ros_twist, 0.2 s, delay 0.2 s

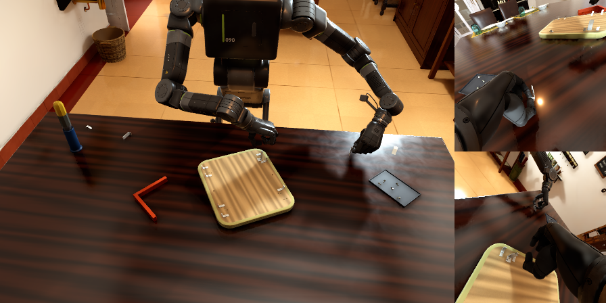R 403 114 106, 5 13 -99, -31 94 11, 6, tips 17 32 107, 18 62 108, 7 44 74, -10 40 66, -22 40 59. L 298 465 10, -2 -40 -92, -96 26 -9, 0, tips 18 -38 106, 19 -50 108, 7 -45 63, -10 -43 56, -22 -42 51. Base. Camera 1337 80 943, -73 -8 -68, -10 100 -1

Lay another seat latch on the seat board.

right_twist: {linear: {x: 0.000, y: 0.000, z: 0.000}, angular: {x: 0.00, y: 0.00, z: 0.00}}
right_gripper: {position: 0.006}
right_thumb: {thumb_x: 0.000, thumb_y: 0.000, thumb_z: 0.000}
right_index: {index_x: 0.000, index_y: 0.000, index_z: 0.000}
right_middle: {middle_x: 0.000, middle_y: 0.000, middle_z: 0.000}
right_ring: {ring_x: 0.000, ring_y: 0.000, ring_z: 0.000}
right_little: {little_x: 0.000, little_y: 0.000, little_z: 0.000}
left_twist: {linear: {x: -0.003, y: -0.009, z: -0.010}, angular: {x: -0.46, y: 0.19, z: 0.21}}
left_gripper: {position: 0.000}
left_thumb: {thumb_x: 0.000, thumb_y: 0.000, thumb_z: 0.000}
left_index: {index_x: 0.000, index_y: 0.000, index_z: 0.000}
left_middle: {middle_x: 0.000, middle_y: 0.000, middle_z: 0.000}
left_ring: {ring_x: 0.000, ring_y: 0.000, ring_z: 0.000}
left_little: {little_x: 0.000, little_y: 0.000, little_z: 0.000}
cmd_vel: {linear: {x: 0.000, y: 0.000}, angular: {z: 0.00}}
